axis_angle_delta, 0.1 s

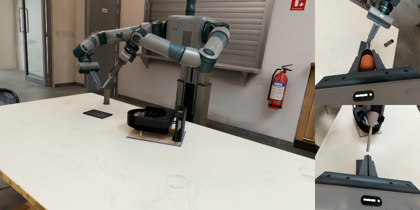R 646 -198 167, 0 69 -73, 100 -1 -1, 2. L 642 -88 272, 0 -64 -77, -83 -42 36, 35. Base. Camera 1597 917 475, -78 -57 -26, -60 79 8

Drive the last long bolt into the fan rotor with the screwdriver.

right position: 0.0 0.0 0.0; rotation: 0.36 0.40 -0.84 0.1; gripper: 0.0
left position: 0.1 0.0 0.1; rotation: -0.95 -0.31 -0.05 0.3; gripper: 2.5
base: 0.0 0.0 0.0
